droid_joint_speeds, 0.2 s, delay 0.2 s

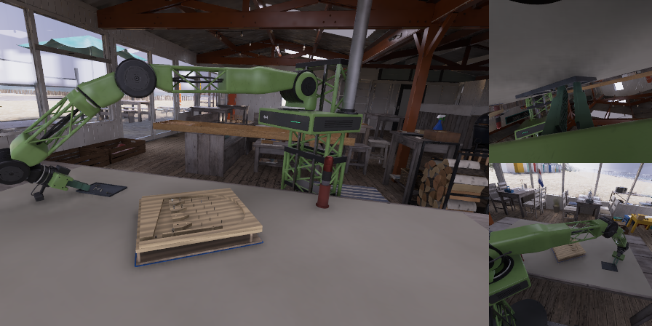R joints 5 88 45 -23 101 -19, 924 -176 10, -79 -32 -53, 37 -93 1, 12. Torso joints 816. Base. Camera 882 874 379, -51 -82 -26, -85 52 5

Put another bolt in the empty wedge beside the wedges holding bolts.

[0.05, -0.03, -0.03, 0.10, 0.10, 0.06, 0.88, 0.000, 0.000, 0.000, 0.00]
